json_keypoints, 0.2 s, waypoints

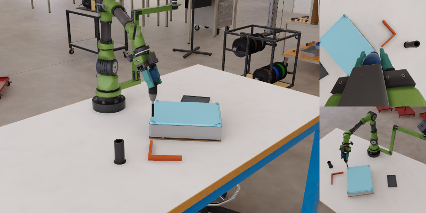R 416 -80 255, 45 6 -89, 17 -99 1, 41. Camera 1523 -1155 803, -65 65 -39, 71 71 0
{"arm": {"points": [361.7, -87.4, 361.4, 410.7, -49.5, 254.2, 421.1, -109.8, 255.1]}}

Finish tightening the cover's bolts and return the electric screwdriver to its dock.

{"arm": {"points": [361.3, -88.8, 355.4, 413.7, -70.5, 248.4, 417.4, -91.6, 248.8]}}
